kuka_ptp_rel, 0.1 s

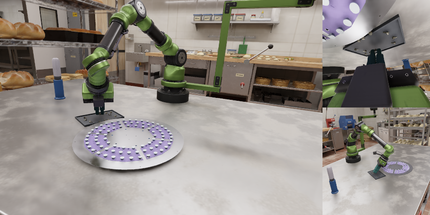R joints 23 53 26 82 -75 101 -54, 404 -141 30, -45 -37 -81, 64 -77 0, 6. Camera 933 319 263, -88 -36 -30, -39 92 5

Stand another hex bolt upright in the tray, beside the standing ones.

PTP_REL {A1 2.60, A2 -0.81, A3 1.75, A4 0.54, A5 4.59, A6 -1.96, A7 6.04}
